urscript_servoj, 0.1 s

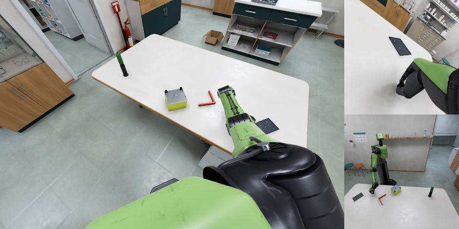R joints 29 35 41 -95 122, 396 -564 788, 3 1 -100, -82 -57 -3, 4, tips 15 34 124, 15 63 125, 6 45 63, -10 43 55. Torso joints 762. Base. Head -22 56. Camera 116 -27 1505, 52 -21 -83, -38 -93 0
servoj([0.5072, 0.6022, 0.7131, -1.6575, 2.1228])
rq_move(243)
set_thumb([0.015, 0.034, 0.124])
set_index([0.015, 0.063, 0.125])
set_middle([0.006, 0.045, 0.063])
set_ring([-0.010, 0.043, 0.055])
set_torso([0.762])
set_base([0.000, 0.000, 0.0000])
set_head([-0.3855, 0.9772])

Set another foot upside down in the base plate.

servoj([0.4787, 0.6392, 0.8259, -1.7294, 2.0617])
rq_move(255)
set_thumb([0.016, 0.041, 0.122])
set_index([0.016, 0.056, 0.123])
set_ring([-0.010, 0.042, 0.056])
set_base([0.000, 0.000, 0.0001])
set_head([-0.3847, 0.9745])
